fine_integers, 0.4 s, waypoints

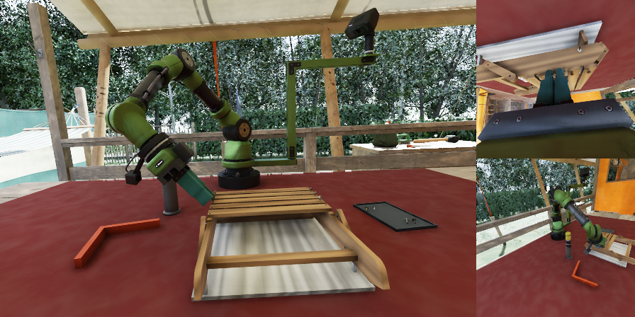R 426 -54 96, -5 65 -76, -100 -6 1, 6. Camera 864 39 243, -99 -4 -16, -4 100 -5
42574,-5385,9575,-18732,17625,7000,606

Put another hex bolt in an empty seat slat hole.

42577,-5386,9050,-18748,17633,7007,0
